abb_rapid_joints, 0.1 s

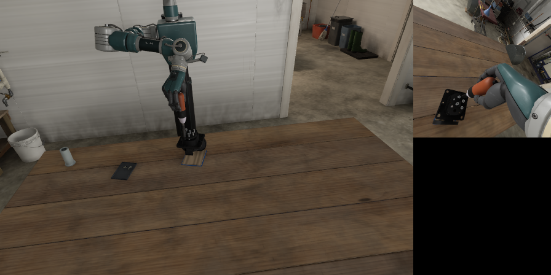R joints 104 20 -102 97 67 -91 109, 585 -3 304, 1 4 -100, 85 -53 -1, 26, tips 15 24 125, 24 66 125, 7 64 125, -10 43 56, -22 42 51. Torso joints 729. Base. Camera 1510 27 761, -83 6 -56, 11 99 -6
MoveAbsJ [104.0,20.4,-102.3,97.0,66.5,-90.7,109.5], vmax, fine, tool0;
g_MoveTo 25.6;
Set_thumb [15.5,24.2,124.6];
Set_index [24.3,65.7,125.1];
Set_middle [6.6,63.9,125.4];
Set_ring [-10.0,43.0,55.8];
Set_little [-21.7,42.2,50.7];
Set_torso [729.0];
Set_base [0.0,0.0,0.0];

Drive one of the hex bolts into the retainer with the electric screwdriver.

MoveAbsJ [104.2,19.6,-102.8,96.5,66.9,-92.1,108.8], vmax, fine, tool0;
g_MoveTo 10.7;
Set_thumb [17.5,41.2,120.6];
Set_index [22.4,55.7,122.1];
Set_middle [6.6,57.9,123.4];
Set_ring [-10.2,43.3,55.6];
Set_little [-21.1,41.6,51.1];
